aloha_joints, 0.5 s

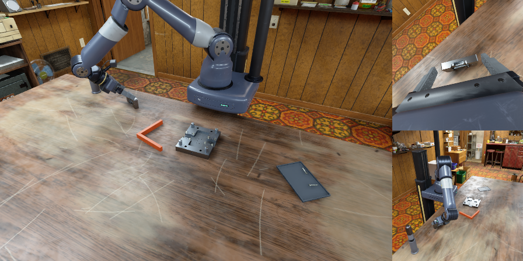R joints 53 64 66 -17 92 162, 254 -362 832, -62 34 -70, 48 88 0, 109. Torso joints 490. Base. Camera 984 309 1318, -73 -32 -60, -41 91 2
[0.923, 1.120, 1.159, -0.293, 1.602, 2.826, 1.00, 0.490, 0.000, 0.000, 0.000]

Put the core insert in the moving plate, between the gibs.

[0.922, 1.135, 1.155, -0.291, 1.594, 2.830, 1.00, 0.490, 0.000, 0.000, 0.000]
